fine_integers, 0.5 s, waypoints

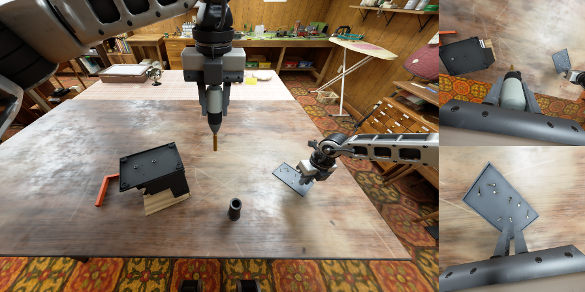R 426 -341 43, 0 0 -100, 14 -99 0, 11. L 423 11 375, 0 1 -100, -1 -100 -1, 37. Base. Head 0 46. Camera 121 0 564, 70 0 -72, 0 -100 0
42587,-34077,4330,-31289,-2251,-5,1057,42338,1098,37502,-31329,123,51,3689,0,0,0,-4,8012

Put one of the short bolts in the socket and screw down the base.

42819,-34043,3115,-31289,-2250,-7,1057,42303,1103,37606,-31333,121,24,2689,-12,-3,1,-5,8010
